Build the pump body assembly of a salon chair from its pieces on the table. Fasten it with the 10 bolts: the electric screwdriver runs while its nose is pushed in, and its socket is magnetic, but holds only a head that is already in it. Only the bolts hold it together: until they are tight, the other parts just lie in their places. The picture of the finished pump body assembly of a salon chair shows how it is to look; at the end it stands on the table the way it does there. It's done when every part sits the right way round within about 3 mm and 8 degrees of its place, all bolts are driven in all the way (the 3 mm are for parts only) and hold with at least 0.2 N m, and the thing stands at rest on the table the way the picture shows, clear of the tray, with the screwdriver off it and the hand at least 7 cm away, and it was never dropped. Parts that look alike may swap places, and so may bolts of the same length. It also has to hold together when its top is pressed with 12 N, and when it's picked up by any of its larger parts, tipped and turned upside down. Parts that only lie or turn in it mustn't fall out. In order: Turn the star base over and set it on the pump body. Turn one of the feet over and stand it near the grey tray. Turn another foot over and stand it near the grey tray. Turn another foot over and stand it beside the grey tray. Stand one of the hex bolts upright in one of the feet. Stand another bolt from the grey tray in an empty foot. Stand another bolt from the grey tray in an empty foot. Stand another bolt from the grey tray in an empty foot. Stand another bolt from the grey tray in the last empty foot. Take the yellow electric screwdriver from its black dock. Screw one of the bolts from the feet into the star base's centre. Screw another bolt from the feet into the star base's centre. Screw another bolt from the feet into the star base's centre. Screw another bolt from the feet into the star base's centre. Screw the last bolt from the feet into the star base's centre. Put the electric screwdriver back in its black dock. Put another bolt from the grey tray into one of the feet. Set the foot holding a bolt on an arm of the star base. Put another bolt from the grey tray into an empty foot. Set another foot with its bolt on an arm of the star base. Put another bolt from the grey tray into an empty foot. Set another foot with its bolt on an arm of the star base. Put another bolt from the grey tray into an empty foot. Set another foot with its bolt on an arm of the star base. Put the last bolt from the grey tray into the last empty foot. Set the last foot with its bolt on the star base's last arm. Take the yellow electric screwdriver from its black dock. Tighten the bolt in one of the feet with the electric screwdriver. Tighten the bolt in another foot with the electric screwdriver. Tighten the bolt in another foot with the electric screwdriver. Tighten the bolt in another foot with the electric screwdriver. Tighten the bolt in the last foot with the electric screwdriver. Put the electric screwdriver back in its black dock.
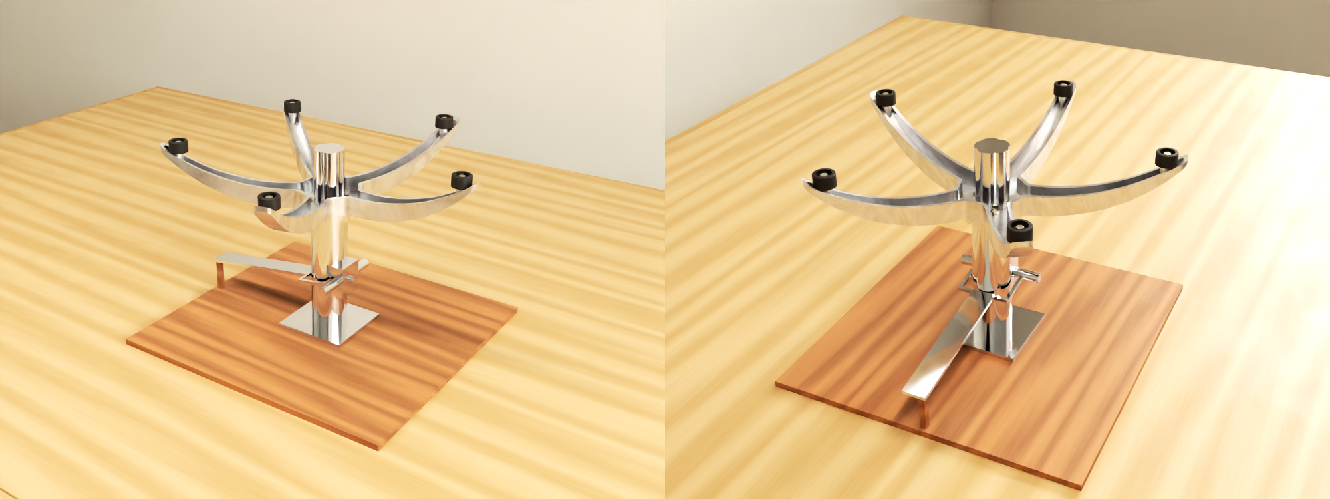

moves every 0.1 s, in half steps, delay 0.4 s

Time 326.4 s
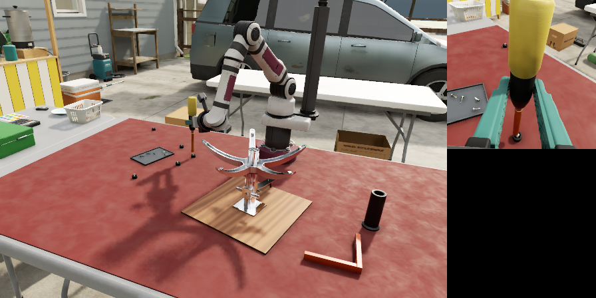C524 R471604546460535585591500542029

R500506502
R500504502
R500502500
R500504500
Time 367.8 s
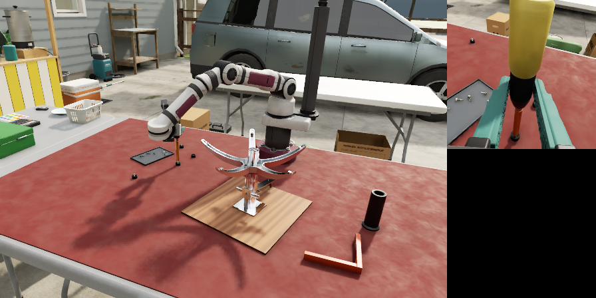C524 R458605529508536593600499491029

hold
R500506500
R500506500
R500506500
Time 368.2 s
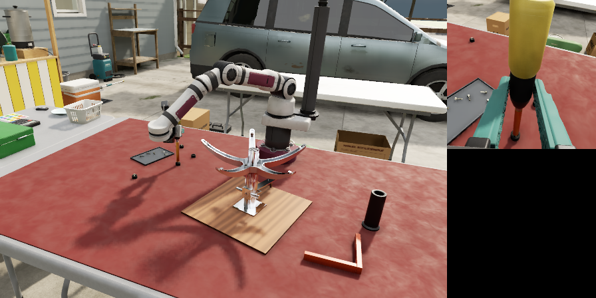C524 R459606529508536593600499491029

R500508500
hold
R500506500
hold
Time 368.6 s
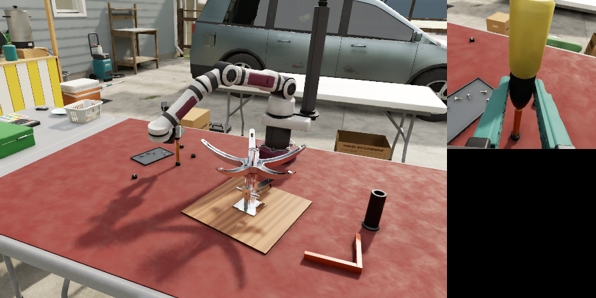C524 R458607529508536593600499491029

R502498500
R502490500
R500484500500500500500
R500480500502498500500
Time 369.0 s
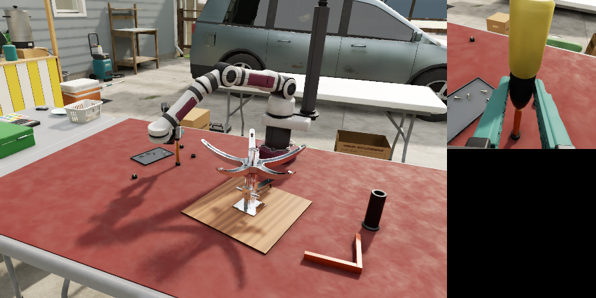C524 R458608529508535593600499491029

R494480499502494500500
R484484496502490500500
R479492495502490500500
R476498496502492500500
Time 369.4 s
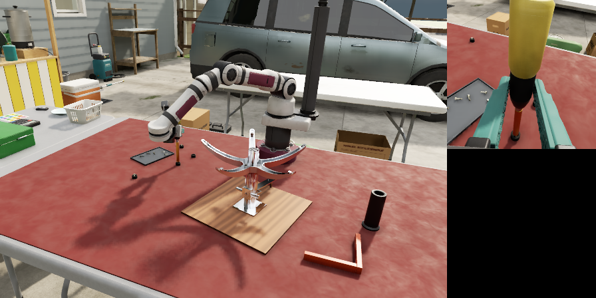C524 R459606529508536593600499491029

R482500498500494500500
R492500498
hold
hold
